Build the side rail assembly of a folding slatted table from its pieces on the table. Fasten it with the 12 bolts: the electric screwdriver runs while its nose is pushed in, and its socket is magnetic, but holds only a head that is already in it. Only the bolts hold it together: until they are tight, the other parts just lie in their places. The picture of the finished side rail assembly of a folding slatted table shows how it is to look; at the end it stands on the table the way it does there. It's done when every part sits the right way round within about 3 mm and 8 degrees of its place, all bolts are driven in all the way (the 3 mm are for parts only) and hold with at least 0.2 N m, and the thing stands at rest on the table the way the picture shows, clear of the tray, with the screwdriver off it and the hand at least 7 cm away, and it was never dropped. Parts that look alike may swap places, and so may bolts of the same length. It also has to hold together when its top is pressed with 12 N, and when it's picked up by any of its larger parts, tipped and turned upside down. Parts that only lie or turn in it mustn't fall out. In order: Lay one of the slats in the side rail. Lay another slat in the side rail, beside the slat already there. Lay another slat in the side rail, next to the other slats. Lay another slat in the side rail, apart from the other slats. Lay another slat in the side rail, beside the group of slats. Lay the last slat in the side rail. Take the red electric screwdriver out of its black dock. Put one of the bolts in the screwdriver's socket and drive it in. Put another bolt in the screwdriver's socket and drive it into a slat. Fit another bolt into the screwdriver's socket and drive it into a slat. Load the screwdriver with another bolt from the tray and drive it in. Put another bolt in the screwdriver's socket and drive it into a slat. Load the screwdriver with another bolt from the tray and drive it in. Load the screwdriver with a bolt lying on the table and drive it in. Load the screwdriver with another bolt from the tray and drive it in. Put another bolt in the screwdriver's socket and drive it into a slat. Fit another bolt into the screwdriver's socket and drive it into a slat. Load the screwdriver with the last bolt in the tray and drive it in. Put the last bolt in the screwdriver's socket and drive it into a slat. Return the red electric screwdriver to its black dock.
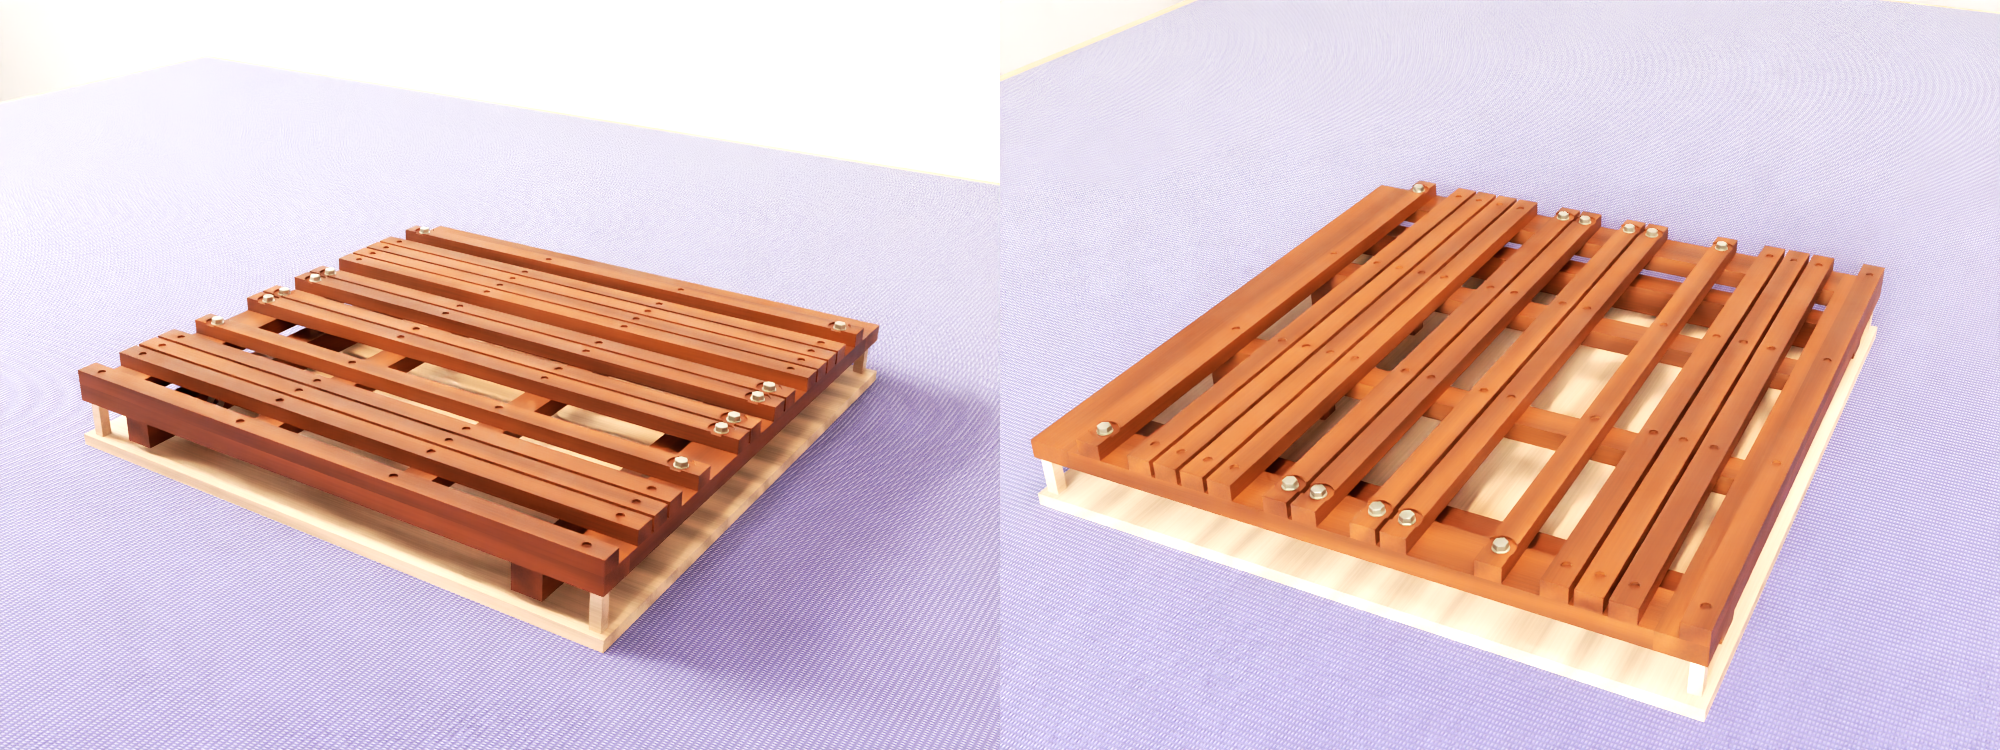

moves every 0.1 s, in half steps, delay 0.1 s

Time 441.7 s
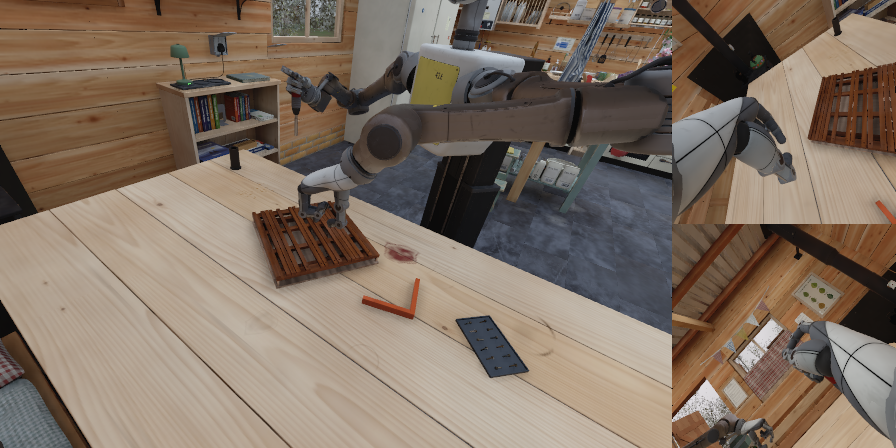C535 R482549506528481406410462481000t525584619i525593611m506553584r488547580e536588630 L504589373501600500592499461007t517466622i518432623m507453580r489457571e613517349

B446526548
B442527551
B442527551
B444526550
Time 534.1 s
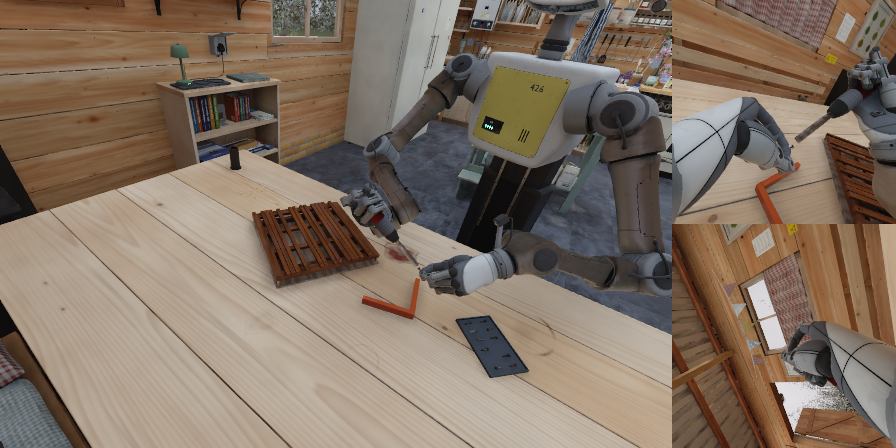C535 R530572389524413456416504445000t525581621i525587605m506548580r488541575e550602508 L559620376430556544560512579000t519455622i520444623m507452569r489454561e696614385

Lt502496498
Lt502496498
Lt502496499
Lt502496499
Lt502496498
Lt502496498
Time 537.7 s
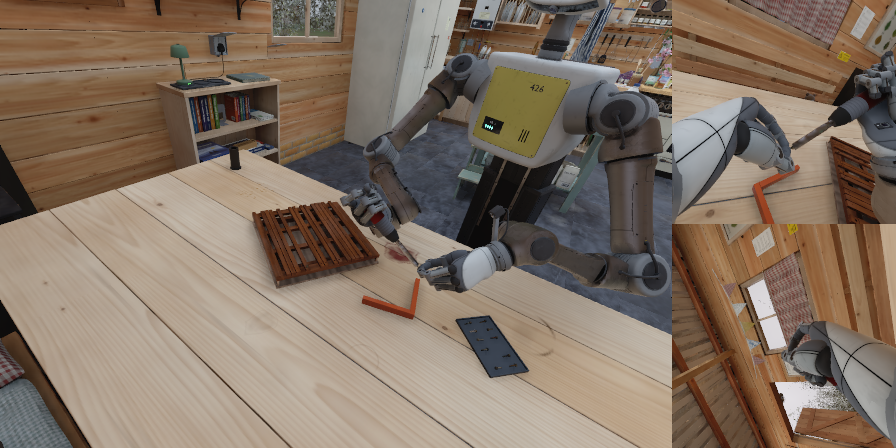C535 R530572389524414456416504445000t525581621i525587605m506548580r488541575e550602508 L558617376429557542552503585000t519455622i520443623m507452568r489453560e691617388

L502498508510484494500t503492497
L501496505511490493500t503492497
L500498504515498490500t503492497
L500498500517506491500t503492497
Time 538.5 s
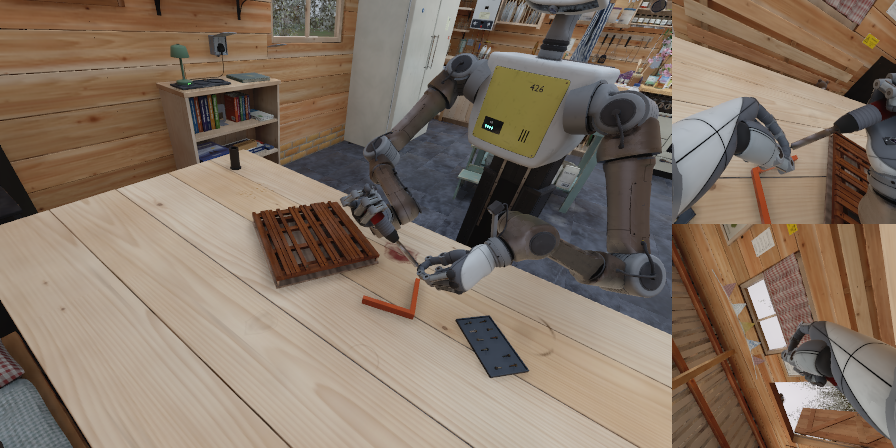C535 R530572389524414456416504445000t525581621i525587605m506548580r488541575e550602508 L558617377434555551550481584000t519455622i521444623m507452568r489453560e688613383

L500498500511514493500t503492497
L500498500511512493500t503492497
L500498500513512494500t503492497
L500498500513512494500t503492497
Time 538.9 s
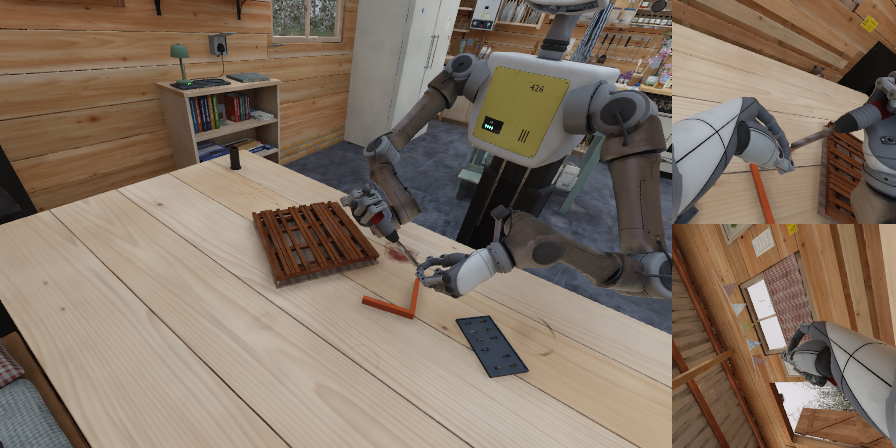C535 R530572389524414456416504445000t525581621i525587605m506548580r488541575e550602508 L558617377442552562556471577000t519455622i521444623m507452568r489453560e688607376

Rr499501496 L500496500513512494500t503492496
L500498500511512493500t503492496
L498498499511512493500t503492496
L498498499513512494500t503492497
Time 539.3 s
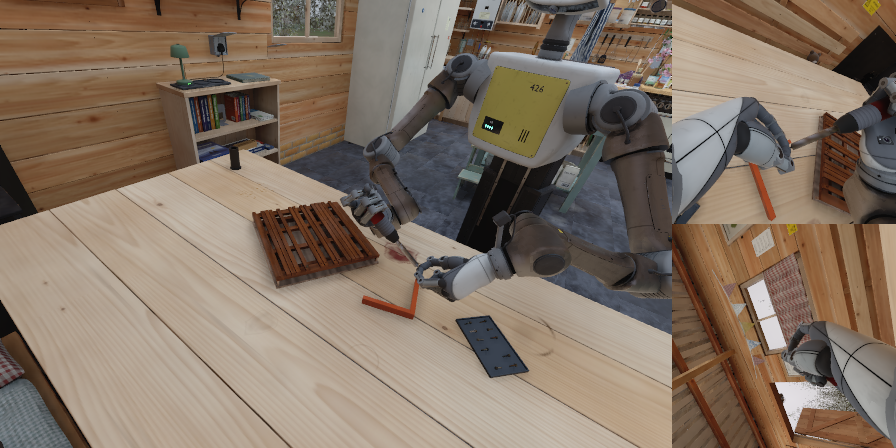C535 R530572389524413456416504445000t525581621i525587605m506548580r487541575e550602508 L558617377450548572561461569000t519455622i521444623m507452568r489453560e686601370

L500498500513512494500t504492497
L500498500513512494500t504492497
L500498500511512493500t504492496e480474479
L498498499511512493500t504492496
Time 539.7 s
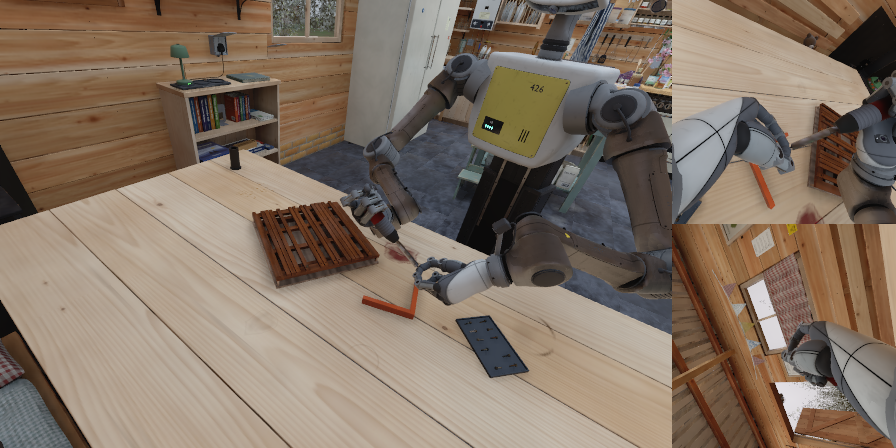C535 R530572389524413456416505445000t525581621i525587605m506548580r487541575e550602508 L558617377458543580565453560000t519455622i521444623m507452568r489453560e684598367

L498498499513512494500t504492496
L499498502513512494500t504492497
L499498502513512494500t504492497
L499498502513512494500t504492497
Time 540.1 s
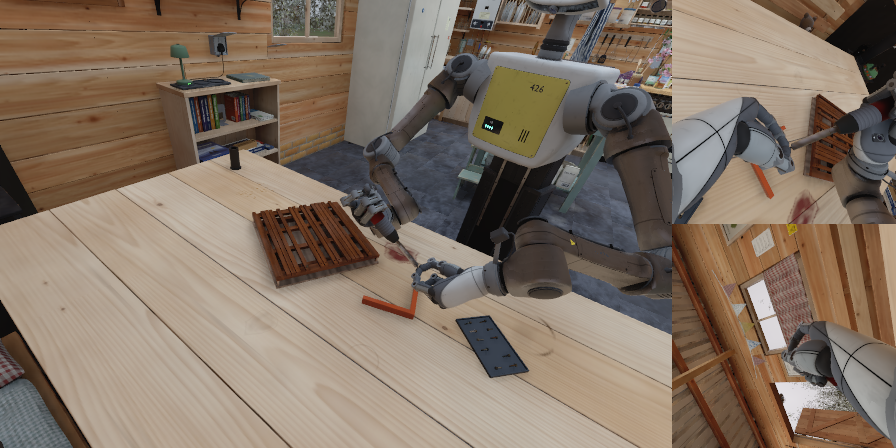C535 R530572389524413456416505445000t525581621i525587605m506548580r487541575e550602508 L558617377468536588567444548000t519455622i521444623m507452568r489453560e679594364

L499498502513512494500t504492496
L499498502511512493500t504492496
L497498501511514493500t504492497
L497498501512514496500t504492497
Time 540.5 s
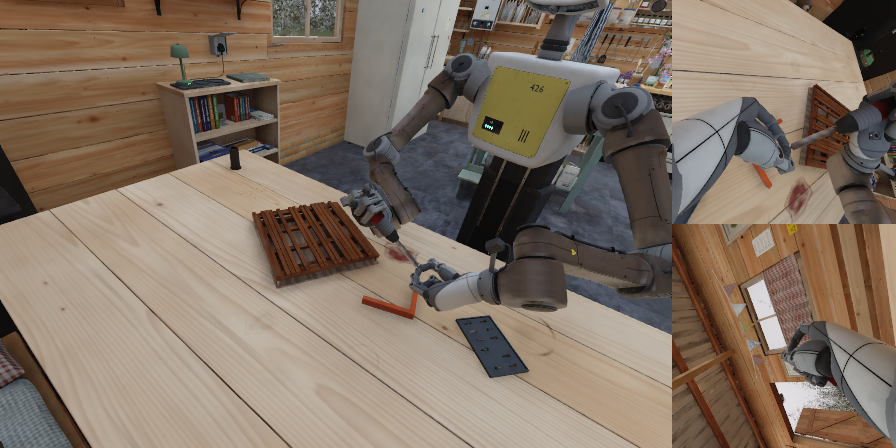C535 R530572389524413456416504445000t525581621i525587605m506548580r487541575e550602508 L558617377478528593568436536000t519455622i521444623m507452568r489453560e673592363

L499498502512512496500t504492497
L499500502513512494500t504492496
L499500502513512494500t504492496
L499500502511512493500t504492496
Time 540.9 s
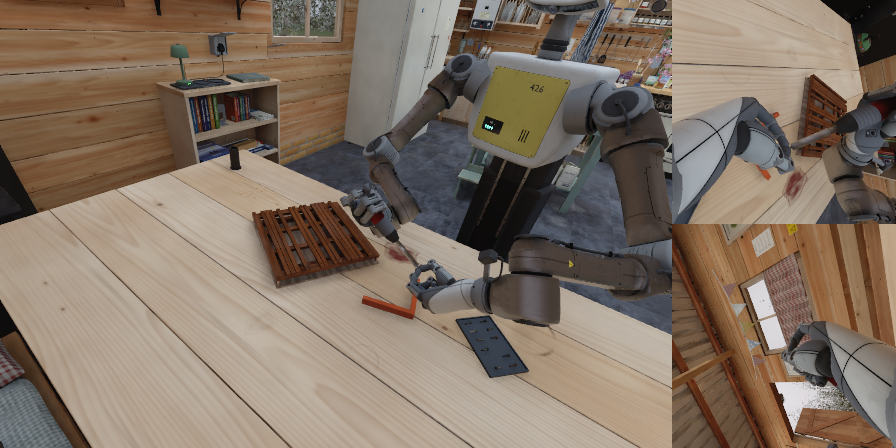C535 R530572389524414456416504445000t525581621i525587605m506548580r487541575e550602508 L558617377488519597569431522000t519455622i521444623m507452568r489453560e666591363

L499498502511512493500t504492497
L500498504509508496500t504492497
Lt504492497
Lt504492496
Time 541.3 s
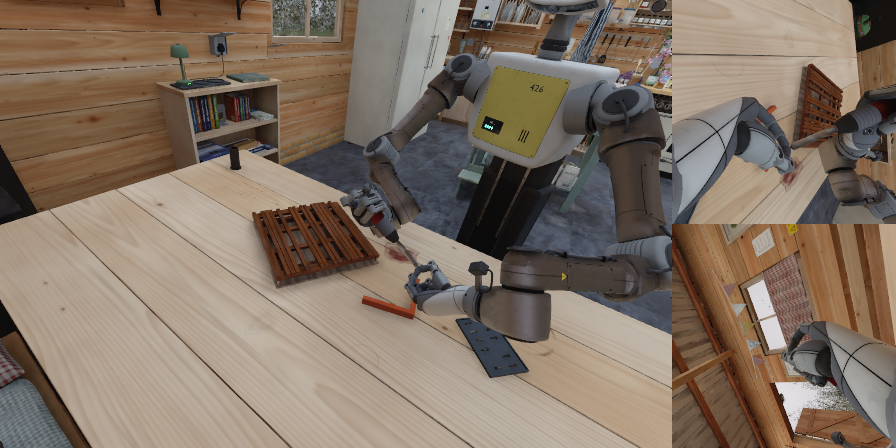C535 R530572389524413456416505445000t525581621i525587605m506548580r487541575e550602508 L558617377495512599567427512000t519455622i521444623m507452568r489453560e662590363

Lt504492496
Lt504492497
Lt504492497
Lt505492497i501508496
Lt504494497i500506497
L502496504t503495498i500505498
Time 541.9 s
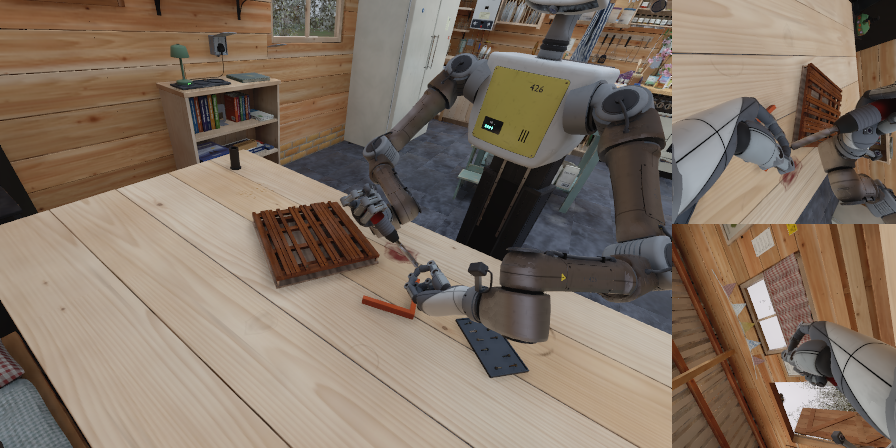C535 R530572389524414456416504445000t525581621i525587605m506548580r487541575e550602508 L558617377495512599567427512000t519455623i521443623m507452568r489453560e662590363

L503496502t502496498i500504498r500500501
L503498502t502497498m500500501
L504500500t502497498i501503498m500500502r500501502
L506502501t502497499m500500503r500501502
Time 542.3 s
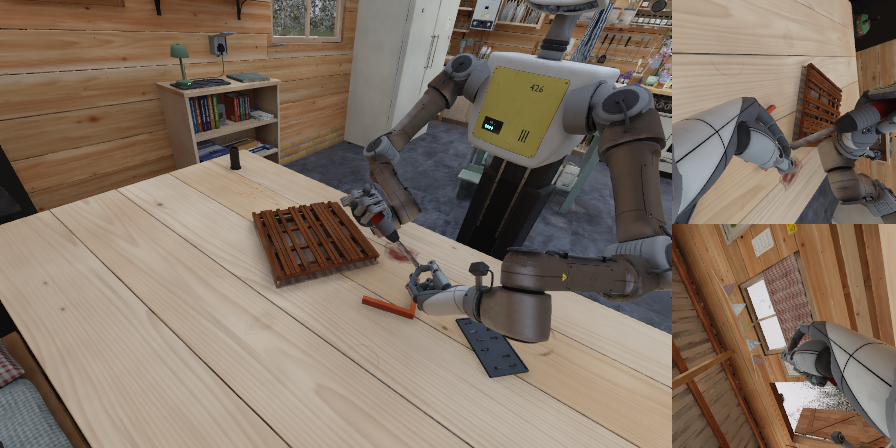C535 R530572389524413456416505445000t525581621i525587605m506548580r487541575e550602508 L558617377495512599567427512000t519455622i520444623m507452568r489453561e662590363

L507504500t501497499i500502499m500500503r500501503
L510504499t502498499m500501503
L510504499t501498499r500501502
L510506499t501498499m500500502
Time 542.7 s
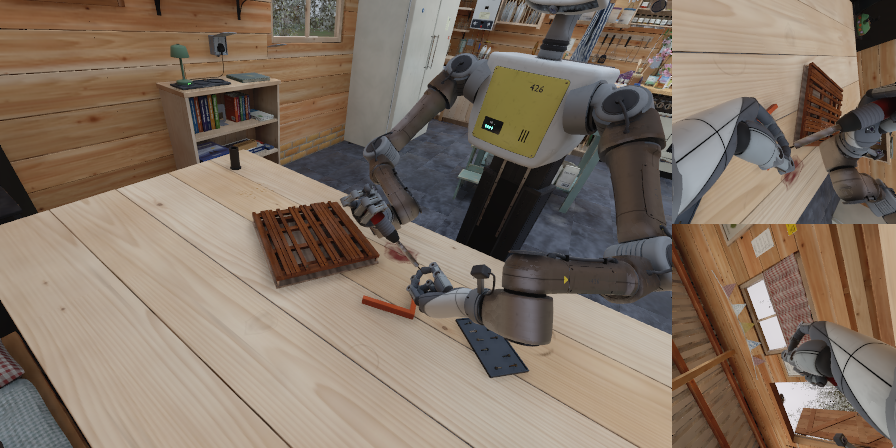C535 R530572389524413456416505445000t525581621i525587605m506548580r487541575e550602508 L560618376495512599567427512000t519454622i520443623m507453572r489455564e663590363

L507506500i500502500r500500501
L506502501r500500501
L501496503m500500501
hold
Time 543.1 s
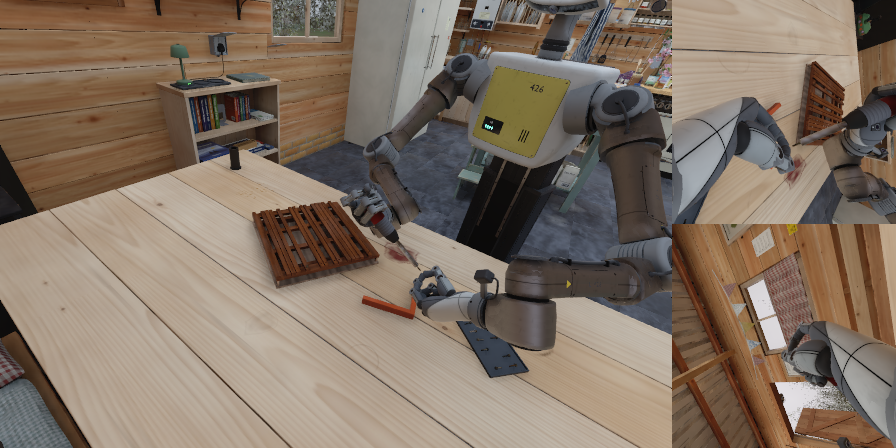C535 R530572389524413456416504445000t525581621i525587605m506548580r487541575e550602508 L561620376495512599567427512000t519454622i520444624m507453573r489455565e664591363

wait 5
Lr500500501
hold
hold
hold
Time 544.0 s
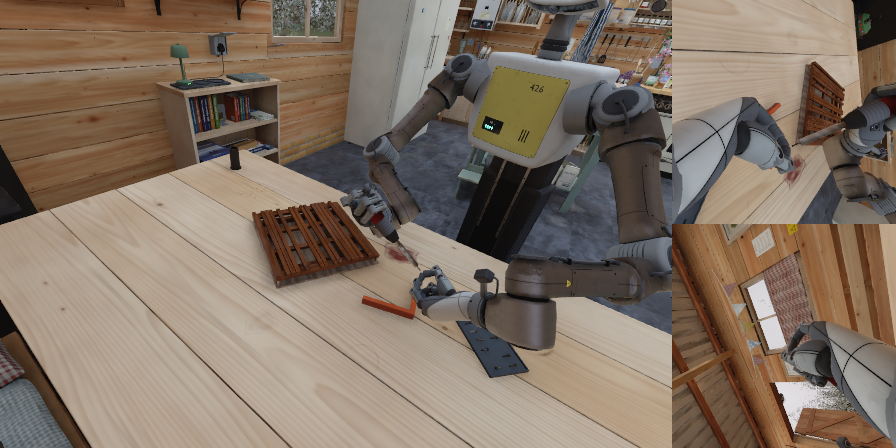C535 R530572389524413456416504445000t525581621i525587605m506548580r487541575e550602508 L561619376495512599567427512000t519454622i520444624m507453574r489455566e664591363

Lm500500501
hold
hold
hold
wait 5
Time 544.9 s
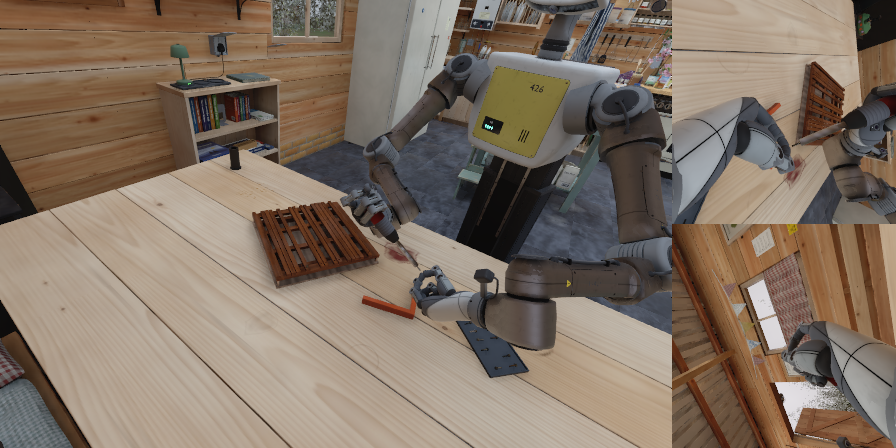C535 R530572389524413456416504445000t525581621i525587605m506548580r487541575e550602508 L561619376495512599567427512000t519454622i520444624m507453574r489455566e664591363

hold
hold
hold
hold
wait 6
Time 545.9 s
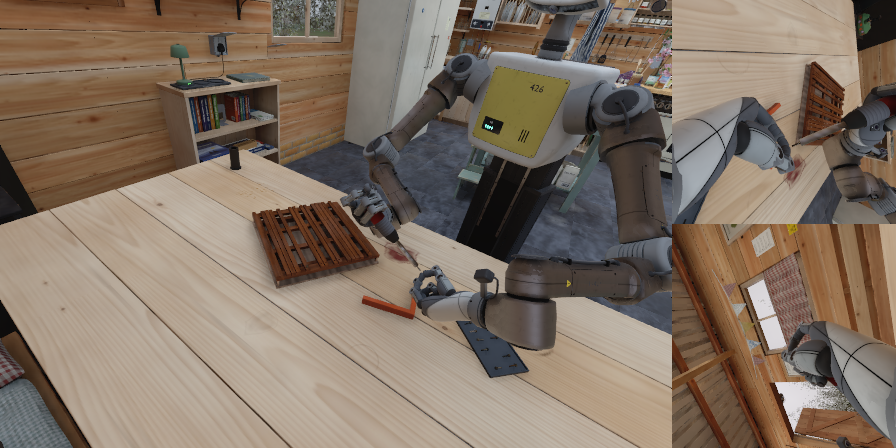C535 R530572389524413456416504445000t525581621i525587605m506548580r487541575e550602508 L561619376495512599567427512000t519454622i520444624m507453574r489455566e664591363

hold
hold
hold
hold
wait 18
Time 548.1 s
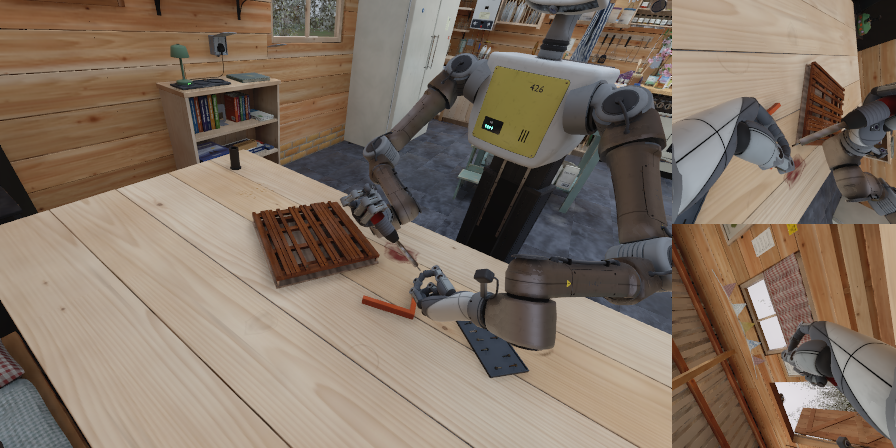C535 R530572389524413456416504445000t525581621i525587605m506548580r487541575e550602508 L561619376495512599567427512000t519454622i520444624m507453574r489455566e664591363

hold
hold
hold
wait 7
R492484509
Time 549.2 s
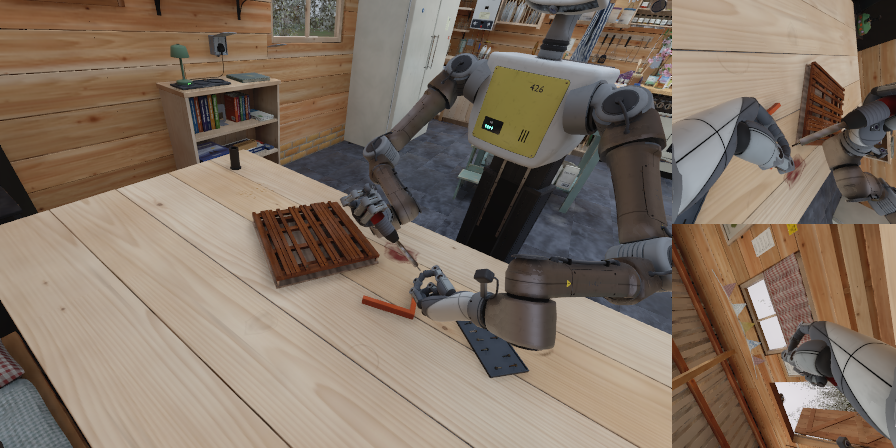C535 R530572389524413456416504445000t525581621i525587605m506548580r487541575e550602508 L561619376495512599567427512000t519454622i520444624m507453574r489455566e664591363

R483470518 L500498504
R484446523503500502500 L492500502497500501500
R494422526508500507500 L479504499495500501500
R504404528513502513500e459474545 L467508497485500505500
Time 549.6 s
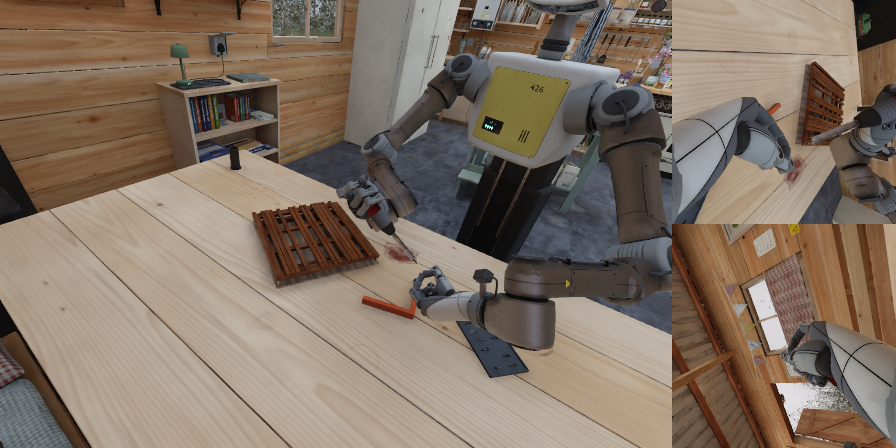C535 R527564392525415454416505446000t525581621i525587605m506548580r487541575e545600514 L560620376495513599567427513000t519454622i520444624m507453574r489455566e661590364

R516398528519502518500 L461510495475500511500
R524394526524500522500e442444549 L458510496468500514500
R528392524525500524500 L460508497467502513500
R520396510525500524500r500501496 L460508497464502513500
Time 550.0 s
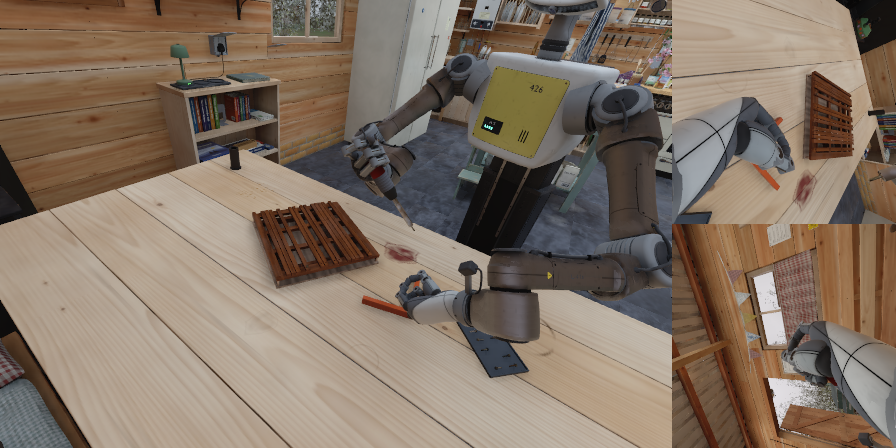C535 R531544396535426442415502447000t525581621i525587605m506548580r487540575e533589525 L551624374494530595573436525000t519454622i520444624m507453574r489455566e656589364

R504410493525500524500 L461510495464500513500
R476454470525500524500m500500496 L461512495464500513500
R451506450526502523500 L463510496464500513500
R438544444526502523500r500501496 L461510495464500513500
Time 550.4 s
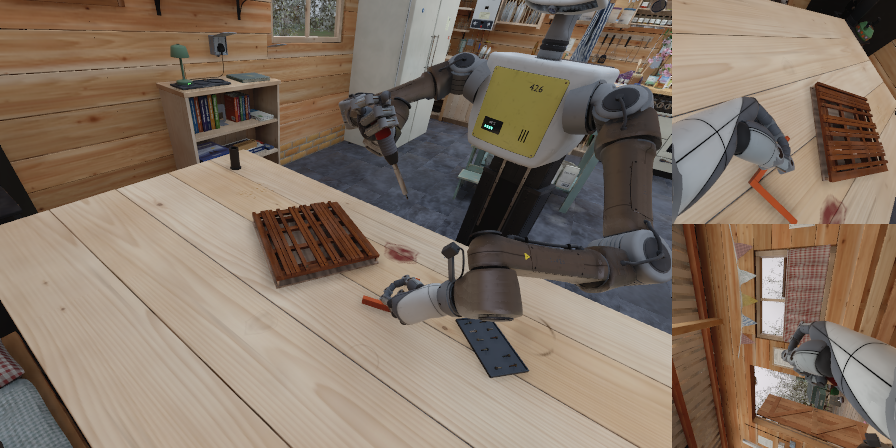C535 R531531394544442432415497447000t525581621i525587604m506548580r487540575e523570526 L543627372492550586578449537000t519454622i520444624m507453574r489455566e653588365

R441560451526502523500 L463510496466500514500
R449574460526502523500 L462510498465500516500
R457582467526504523500 L461510500463500515500
R466590475527504521500 L463512499464500513500
